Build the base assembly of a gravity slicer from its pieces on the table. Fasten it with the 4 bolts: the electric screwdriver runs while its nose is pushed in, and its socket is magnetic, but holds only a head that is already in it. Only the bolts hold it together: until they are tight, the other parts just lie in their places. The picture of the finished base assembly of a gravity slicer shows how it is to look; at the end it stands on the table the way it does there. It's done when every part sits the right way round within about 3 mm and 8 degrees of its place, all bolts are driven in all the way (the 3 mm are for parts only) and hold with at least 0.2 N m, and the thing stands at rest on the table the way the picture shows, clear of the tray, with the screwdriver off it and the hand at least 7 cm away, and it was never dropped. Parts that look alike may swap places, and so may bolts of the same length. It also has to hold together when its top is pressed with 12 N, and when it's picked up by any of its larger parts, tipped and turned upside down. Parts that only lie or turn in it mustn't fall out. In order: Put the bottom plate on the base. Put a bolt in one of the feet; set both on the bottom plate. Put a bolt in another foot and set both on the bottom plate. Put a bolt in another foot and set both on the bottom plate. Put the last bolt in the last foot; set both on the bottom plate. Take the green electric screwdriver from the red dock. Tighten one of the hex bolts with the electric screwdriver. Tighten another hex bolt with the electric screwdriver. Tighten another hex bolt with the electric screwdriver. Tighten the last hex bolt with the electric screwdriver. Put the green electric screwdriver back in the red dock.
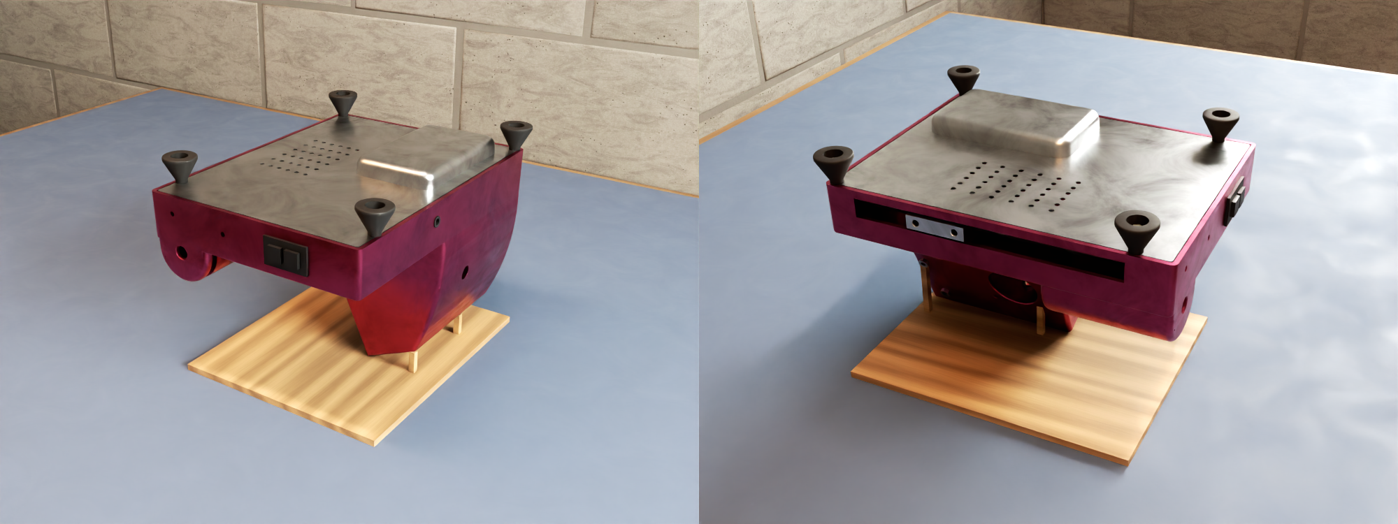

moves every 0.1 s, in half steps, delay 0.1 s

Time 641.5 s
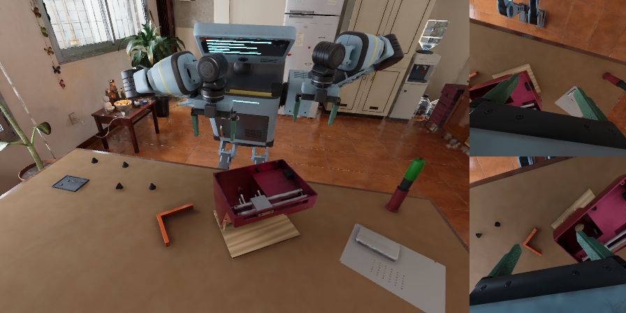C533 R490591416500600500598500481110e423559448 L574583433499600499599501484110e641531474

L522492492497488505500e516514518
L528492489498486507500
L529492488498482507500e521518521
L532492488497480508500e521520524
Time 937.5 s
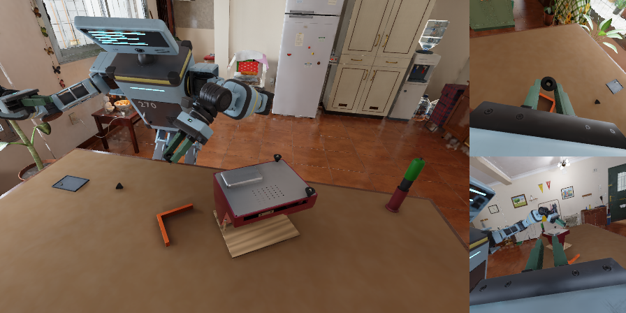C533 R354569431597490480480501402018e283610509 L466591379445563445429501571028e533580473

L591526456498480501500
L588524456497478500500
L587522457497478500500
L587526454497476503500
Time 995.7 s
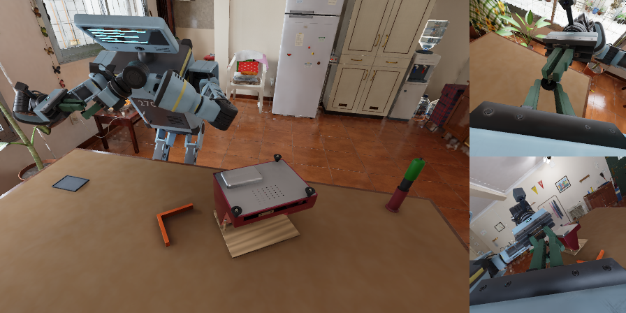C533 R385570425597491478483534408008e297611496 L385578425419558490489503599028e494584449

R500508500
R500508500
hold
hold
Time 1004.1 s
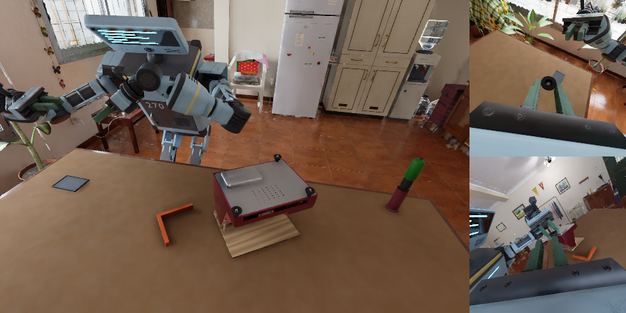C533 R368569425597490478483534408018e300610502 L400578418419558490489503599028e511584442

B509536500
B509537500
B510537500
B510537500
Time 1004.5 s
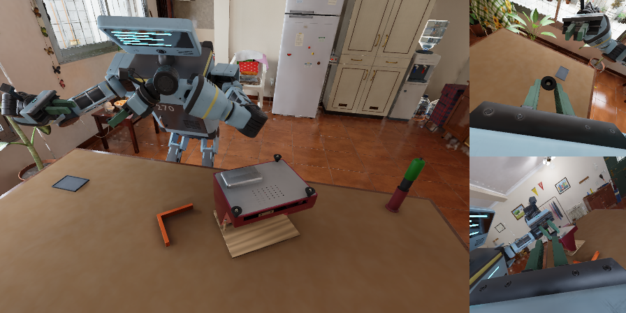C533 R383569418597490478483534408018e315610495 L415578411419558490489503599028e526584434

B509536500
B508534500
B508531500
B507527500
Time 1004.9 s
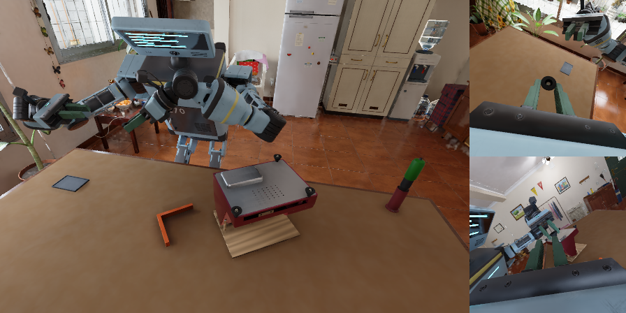C533 R397569411597490478483534408018e329610488 L429578404419558490489503599028e540584428

B506524500
B505520500
B504516500
B502511501
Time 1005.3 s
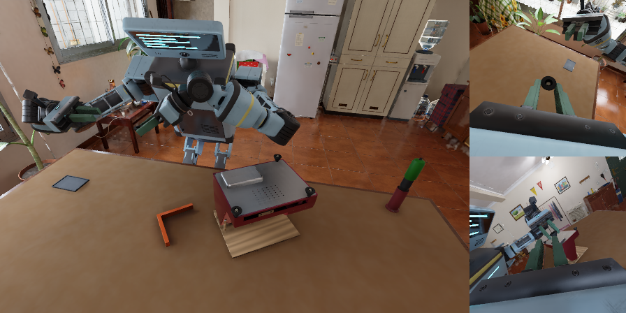C533 R407569406597490478483534408018e337610484 L439578400419558490489503599028e548584424

B501505501
hold
B500501499
hold
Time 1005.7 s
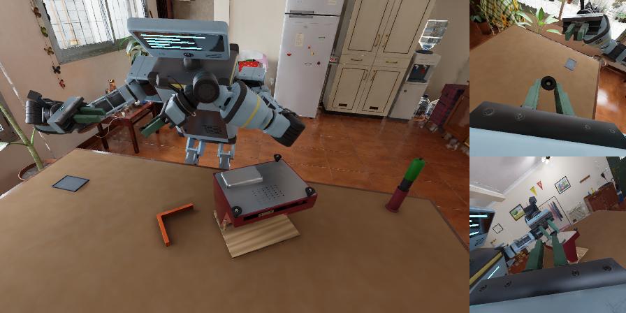C533 R408569405597490478483534408018e339610484 L440578399419558489489503599028e549584423

B501503500
B502504501
B502505500
B501505500
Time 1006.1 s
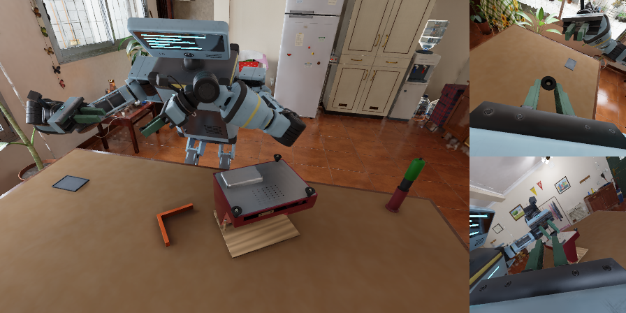C533 R410569405597490478483534408018e340610483 L442578398419558489489503599028e551584422

B501506500
B501506500
B502507500
B502508500
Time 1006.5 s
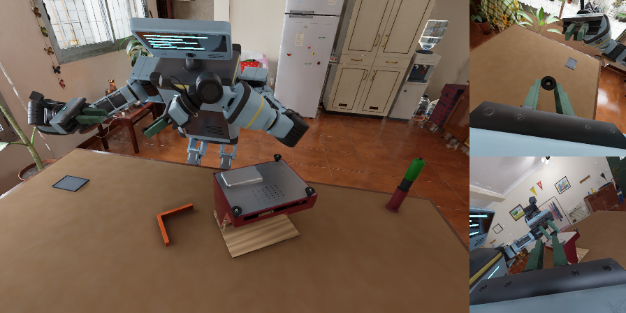C533 R412569404597490478483534408018e342610482 L444578397419558489489503599028e553584421

B502508500
B502509500
B503509500
B503510500
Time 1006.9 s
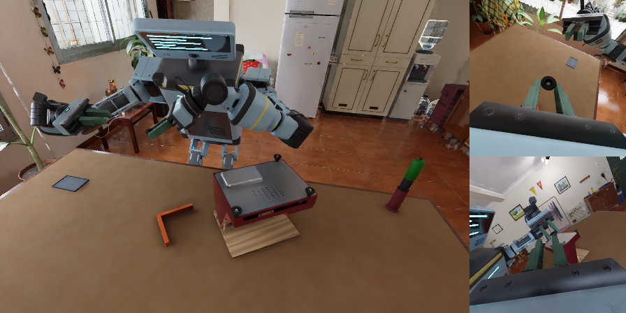C533 R415569402597490478483534408018e346610480 L447578396419558489489503599028e557584420

B502510500
B502510500
B503510500
B503511500
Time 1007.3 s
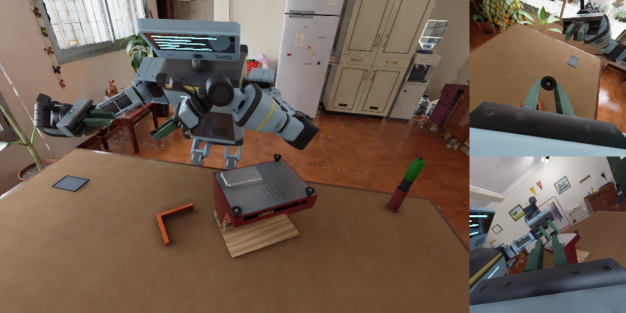C533 R419569400597490478483534408018e350610478 L451578394419558489489503599028e561584418

B503511500
B502510500
B502510500
B503510500
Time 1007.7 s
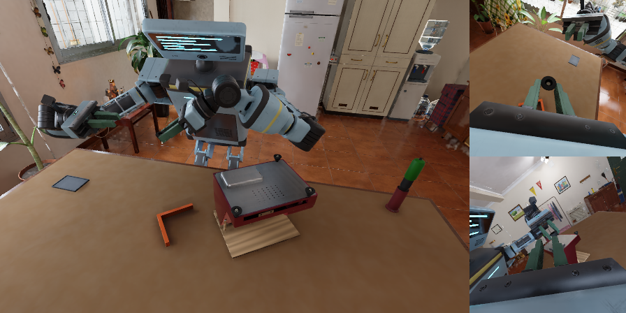C533 R424569398597490478483534408018e354610476 L456578391419558490489503599028e565584416

B503510500
B503510500
B502510500
B502509500
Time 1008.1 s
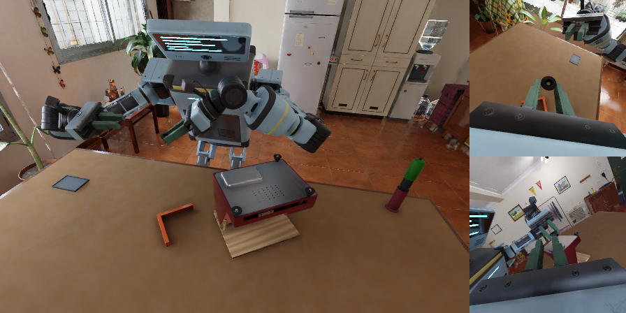C533 R428569396597490478483534408018e358610474 L460578389419558490489503599028e569584414

B502508500
B502508500
B502508500
B502507500
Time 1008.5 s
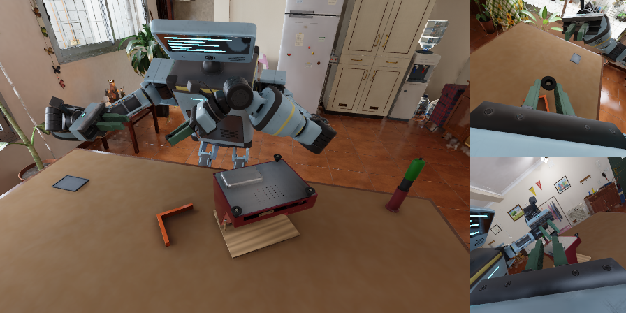C533 R431569394597490478483534408018e361610473 L463578388419558489489503599028e572584412

B501506500
B501505500
B501504500
B501503500
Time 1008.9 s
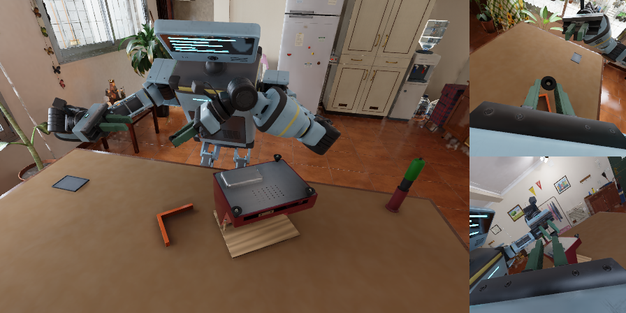C533 R433569393597490478483534408018e364610472 L465578387419558489489503599028e574584411

B501503500
hold
hold
hold
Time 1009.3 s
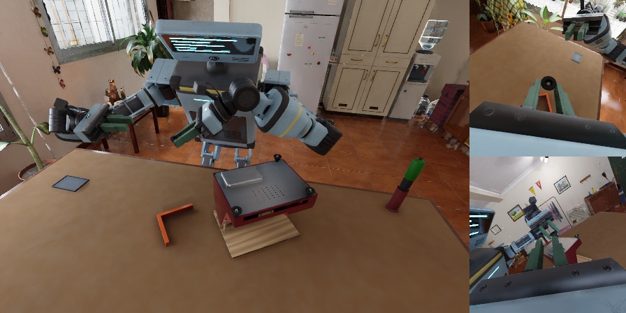C533 R434569393597490478483534408018e364610471 L466578386419558489489503599028e575584411

hold
hold
hold
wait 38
L505502503500502500500
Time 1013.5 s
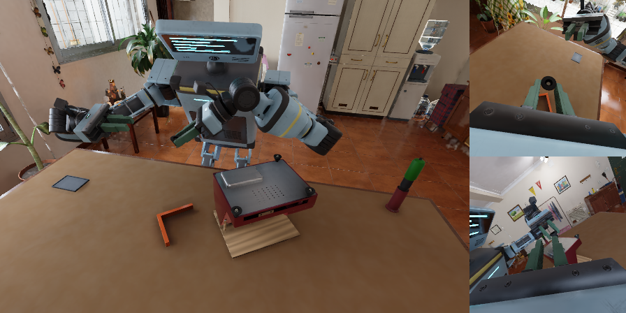C533 R434569393597490478483534408018e364610471 L466578386419558489489503599028e575584411

L515508511500510500500
L531516521500518500500
L550530531502526499500
L565544539502532499500
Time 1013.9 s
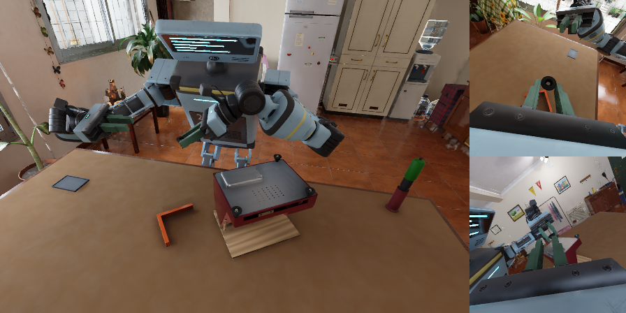C533 R434569393597490478483534408018e364610471 L473582390419558499501503600028e581588413

L569554541500532500500
L565562539500530500500
L557570535500528500500
L546572529501524502500
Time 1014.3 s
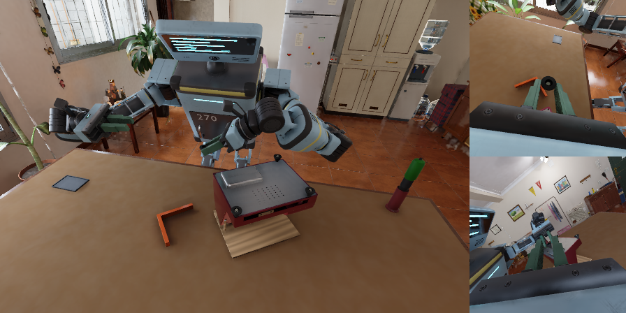C533 R434569393597490478483534408018e364610471 L487595398420558517523503597028e592598420

L530568519501520502500
L516556510501514502500
L508538503
L504520502
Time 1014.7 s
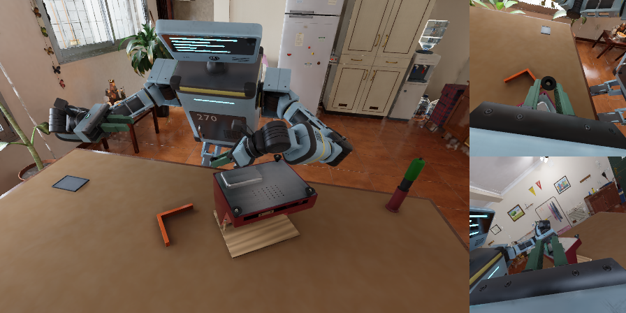C533 R434569393597490478483534408018e364610471 L491607401422557525533503594028e595604424

L501508502
hold
hold
hold
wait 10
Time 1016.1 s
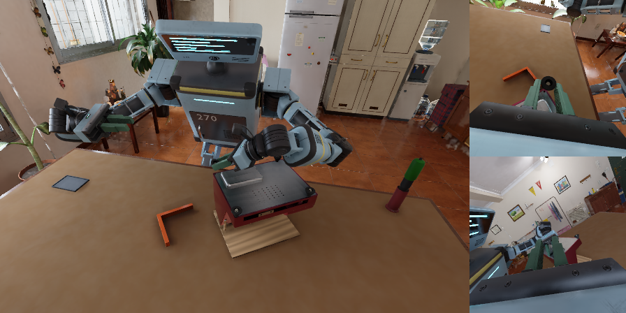C533 R434569393597490478483534408018e364610471 L491608401422557525532503595028e596605424

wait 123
L499504498
L499508498
L499512498
L500512497
L500512497
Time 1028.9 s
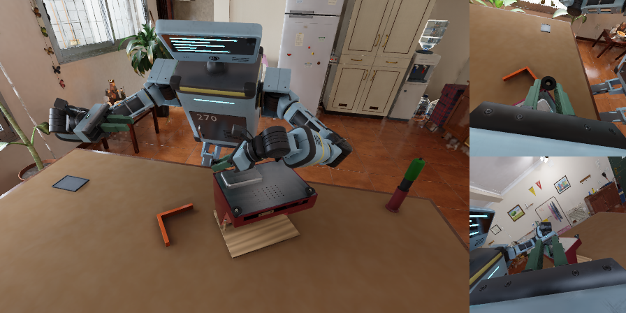C533 R434569393597490478483534408018e364610471 L491610401422557525532502595028e596606425

L500512500
L500512500
L500512500
L502512499
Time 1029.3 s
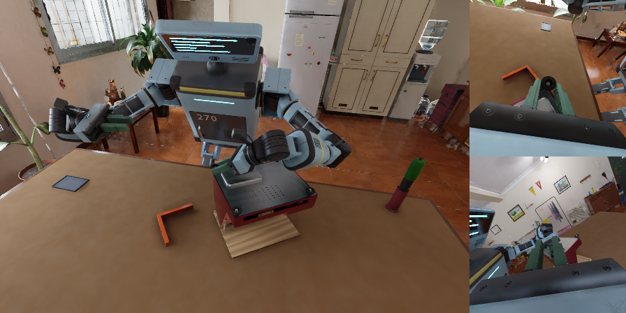C533 R434569393597490478483534408018e364610471 L491612401422557525532503595028e596607425

L502508499
L500504500
L498502501
L498502501
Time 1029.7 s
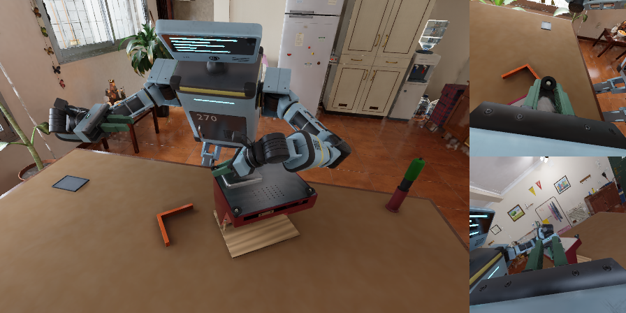C533 R434569393597490478483534408018e364610471 L491614401422557525532503595028e596607426

L498502501
L500502500
L500502500
hold
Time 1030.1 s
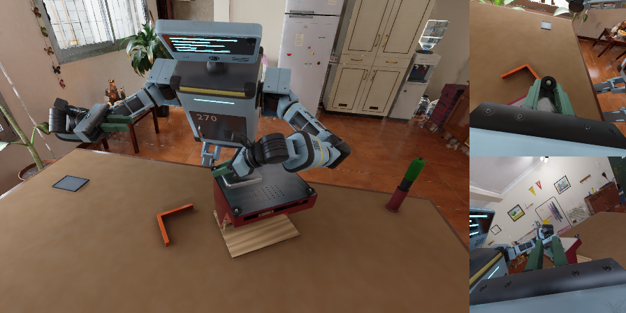C533 R434569393597490478483534408018e364610471 L491614401422557525533503595028e596608426

L500504500
hold
L500500500
hold
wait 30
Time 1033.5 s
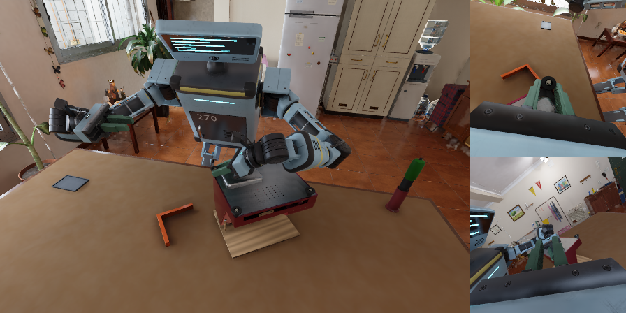C533 R434569393597490478483534408018e364610471 L491614401422557525532503595028e596608426

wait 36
L500500500500500500516
hold
hold
hold
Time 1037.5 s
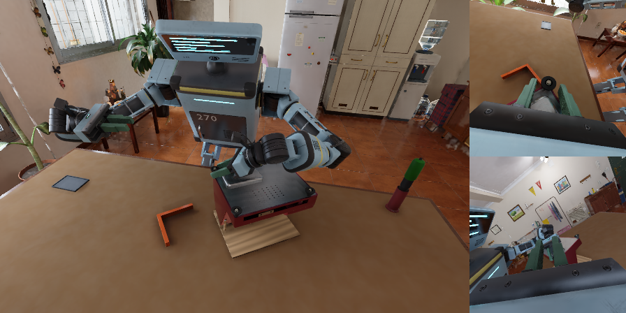C533 R434569393597490478483534408018e364610471 L491614401422557525532503595044e596608426

hold
L507492496
L518482493
L528468492
L533454493
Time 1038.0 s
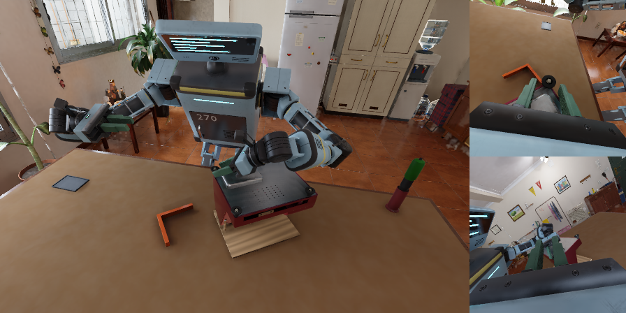C533 R434569393597490478483534408018e364610471 L494610400422557525532503595044e597606426

L529436491
L520424493
L515428495
L511442498
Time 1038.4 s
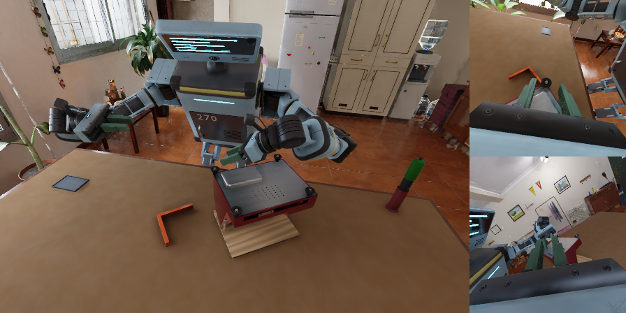C533 R434569393597490478483534408018e364610471 L500596398422557525532503595044e598599424

L509458498
L506474498
L502488499
L500496500
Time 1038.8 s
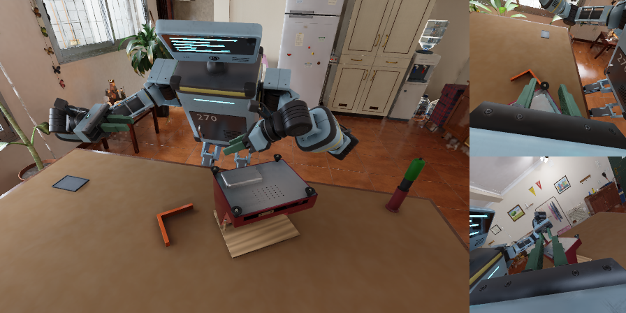C533 R434569393597490478483534408018e364611471 L501589398422557525532503595044e598596423

hold
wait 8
R500498500
R500490500 L500492500
R501476502e507486499 L500476500499500498500
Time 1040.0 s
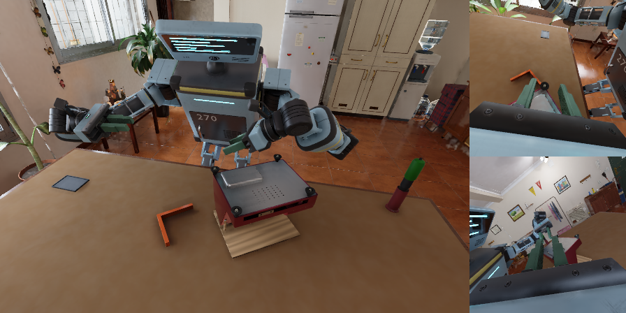C533 R434569393597490478483534408018e364610471 L501589398422557525532503595044e597596423

R500462503e513472500 L500462500e490474501
R500450503497500500500e511458501 L501450502e488466505
R500446500e511448501 L501446502500500500500e490456506
R501434502498500501500e513436502 L500434500498500501500e492440509
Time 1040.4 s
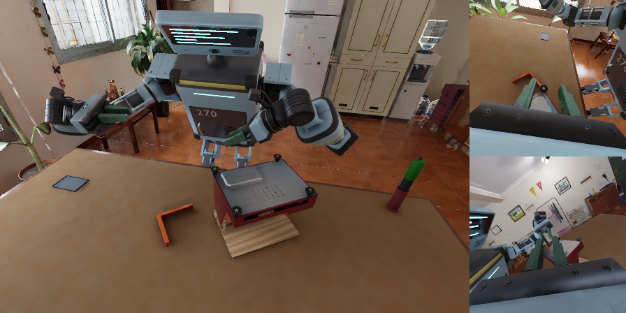C533 R434560393597490478483533407018e366602471 L501580398422558525532503595044e595588423

R500428503e517424507 L498430501e490432513
R500424503e520416511 L500426503497500500500e489424520
R500426503e530412516 L501426502e487420527
R501432502497500500500e538412523 L501432502e482422534
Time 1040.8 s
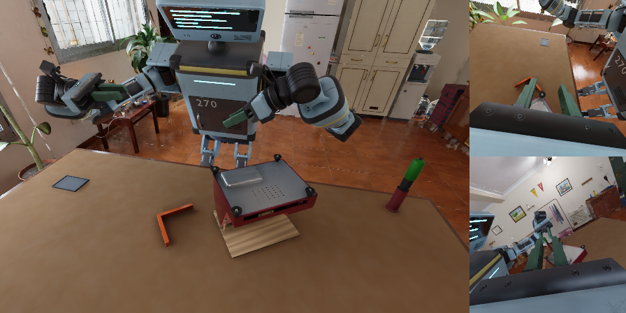C533 R434544394597490479483533407018e367586471 L501564398422558524533505594044e595573424

R501442502e546416526 L500442500e477428541
R500456500502502499500e555424530 L500454500e471440546
R500472497e557434530 L499468498e468452546
R499490496503500500500e558448527 L499486496503500500500e467468544
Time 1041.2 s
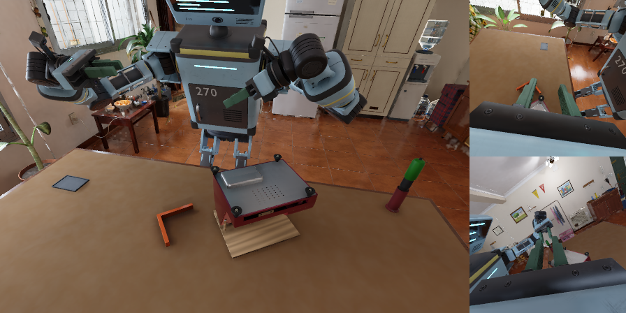C533 R434532394597490479483532407018e370574472 L501552398422558524533505594044e593561427

R498504494504500499500e551466522 L499504496504500499500e470486539
R499512493e538482517 L500512497e478496530
hold
hold
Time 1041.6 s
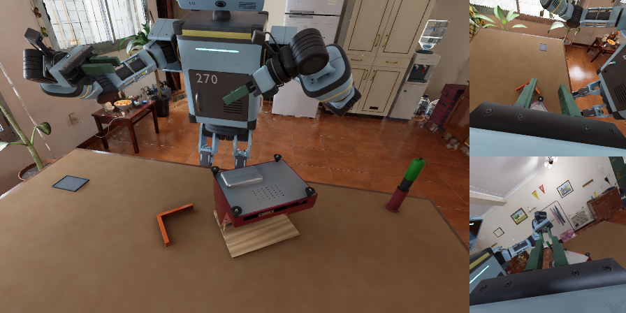C533 R434532393597490479483534407018e377569475 L501552398422558525533503594044e590558433

hold
hold
hold
hold
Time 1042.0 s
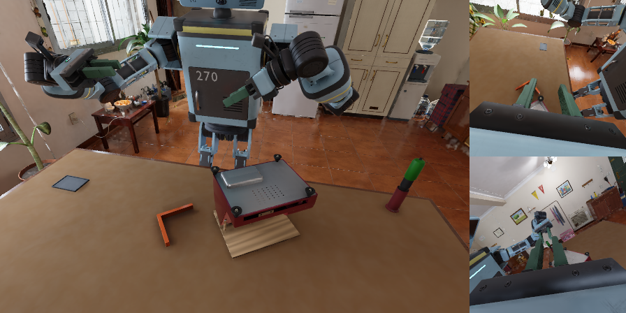C533 R434533393597490478483534408018e377570475 L501552398422558525533502594044e590559432

hold
hold
hold
hold
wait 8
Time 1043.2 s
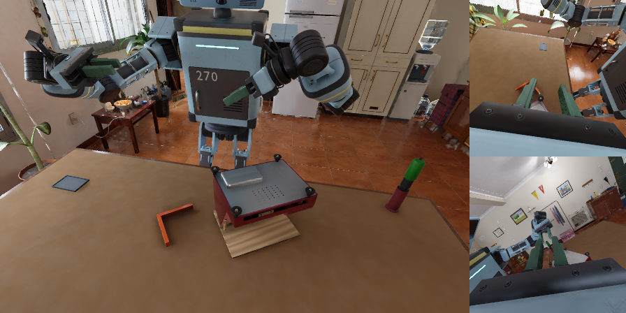C533 R434532393597490478483534408018e377570475 L501552398422558525533503594044e590559432

hold
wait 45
L511502501
L530504501499500496504
L559506504497500490500
